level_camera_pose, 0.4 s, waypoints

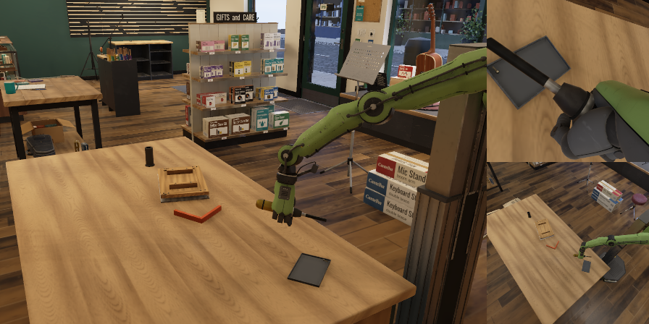R 136 644 1215, -6 90 42, -18 41 -90, 0, tips 35 65 102, 20 39 66, 5 38 66, -10 36 59. Base. Camera 750, 0 34 94, 100 -1 0
R534661554494590542482541410000t500500500i500500500m500500500r500500500 B500500500

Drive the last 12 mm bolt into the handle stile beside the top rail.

R534672556483584552461543419000t500501499i500508491m500508494r500507493
